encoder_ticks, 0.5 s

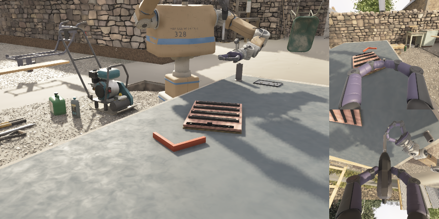R joints 138 -3 -118 37 -65 61 1, 529 -41 1192, 28 49 -82, -86 50 1, 22, tips 0 -18 145, 0 21 145. L joints 67 31 -88 90 7 8 157, 524 -21 948, 42 -91 -4, -91 -42 0, 0, tips 0 7 129, 0 -6 130. Torso joints 416. Base. Camera 1783 -871 1196, -87 37 -33, 39 92 0
3621,2014,706,2469,1305,2737,2057,22,0,-18,145,0,21,145,2811,2403,1043,3076,2126,2135,3838,0,0,7,129,0,-6,130,416,0,0,2048

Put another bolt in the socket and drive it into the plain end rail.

3621,2017,713,2472,1302,2730,2056,7,0,14,127,0,-24,118,2798,2346,1057,3024,2142,2137,3825,0,0,5,128,0,0,126,416,0,0,2048
